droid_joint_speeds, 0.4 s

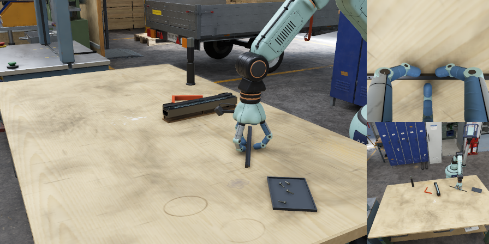R joints 7 32 95 2 42 149, 501 -66 2, 1 0 -100, -92 -38 -1, 33, tips 0 -25 133, 21 13 132, -22 12 132. Torso joints 155. Base. Camera 1168 827 489, -42 -84 -34, -89 45 -1

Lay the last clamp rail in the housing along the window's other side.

[0.00, 0.00, 0.00, 0.00, 0.00, 0.00, 0.91, 0.000, 0.014, -0.004, -0.017, -0.011, -0.004, 0.017, -0.008, -0.004, 0.000, 0.000, 0.000, 0.000]
